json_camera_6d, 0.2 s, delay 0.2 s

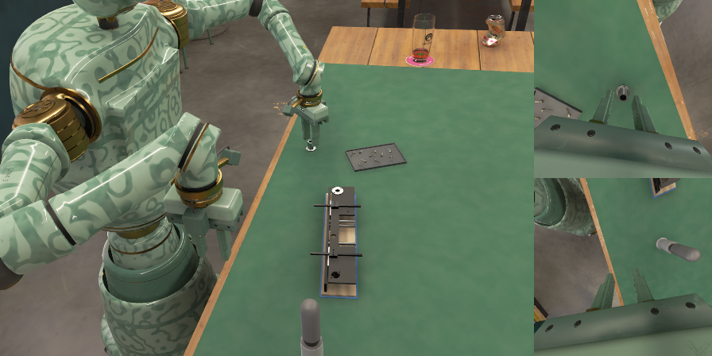R -87 118 824, 9 78 62, 96 11 -27, 31. L 127 -114 1450, 8 78 62, -53 -49 69, 33. Base. Camera 856, -9 -78 -62
{"right": {"position": [-0.087, 0.118, 0.824], "rotation": [0.273, -0.618, 0.737, 0.958, 0.107, -0.265], "gripper": 0.031}, "left": {"position": [0.127, -0.114, 1.450], "rotation": [-0.844, 0.384, -0.375, -0.530, -0.490, 0.692], "gripper": 0.033}, "base": [0.000, 0.000, 0.000]}

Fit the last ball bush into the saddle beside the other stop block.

{"right": {"position": [-0.087, 0.118, 0.824], "rotation": [0.273, -0.618, 0.737, 0.958, 0.107, -0.265], "gripper": 0.031}, "left": {"position": [0.127, -0.106, 1.456], "rotation": [-0.844, 0.384, -0.375, -0.530, -0.490, 0.692], "gripper": 0.033}, "base": [0.000, 0.000, 0.000]}
